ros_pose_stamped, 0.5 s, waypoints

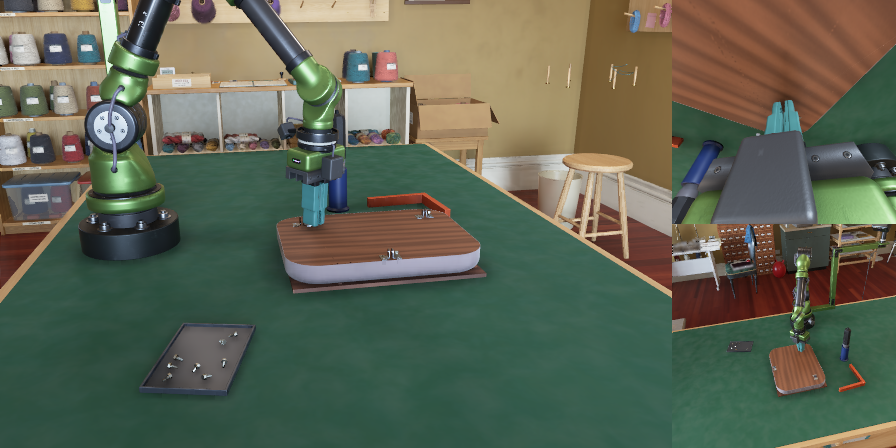R 320 -89 58, -6 7 -100, -76 -65 0, 5. Camera 200 -1078 375, 15 94 -32, 99 -16 -1
pose: {position: {x: 0.3198, y: -0.0888, z: 0.0580}, orientation: {x: -0.908, y: 0.417, z: 0.040, w: 0.018}}
gripper: {position: 0.0047}

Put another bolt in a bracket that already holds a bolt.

pose: {position: {x: 0.3203, y: -0.0895, z: 0.0542}, orientation: {x: -0.908, y: 0.417, z: 0.040, w: 0.018}}
